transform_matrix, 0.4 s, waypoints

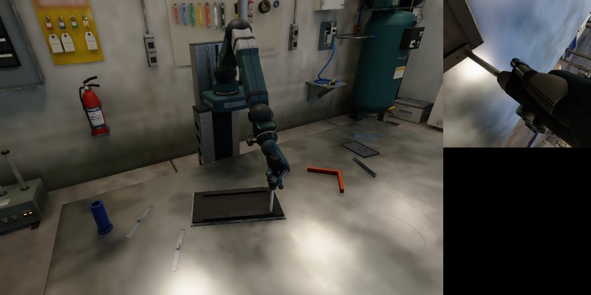R 745 -204 162, 45 -73 -51, 63 67 -40, 0, tips 67 96 78, 21 37 77, 5 34 71. Base. Camera 1212 -543 600, -81 35 -47, 42 91 -5
matrix: -0.636 0.626 0.452 0.745 0.139 0.668 -0.731 -0.204 -0.759 -0.402 -0.512 0.162; gripper: 0.000; thumb: 0.067 0.096 0.078; index: 0.021 0.037 0.077; middle: 0.005 0.034 0.071
base: 0.000 0.000 0.000

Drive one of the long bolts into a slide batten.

matrix: -0.635 0.628 0.451 0.745 0.140 0.667 -0.732 -0.204 -0.760 -0.402 -0.511 0.158; thumb: 0.064 0.096 0.079; index: 0.022 0.038 0.070; middle: 0.005 0.037 0.062
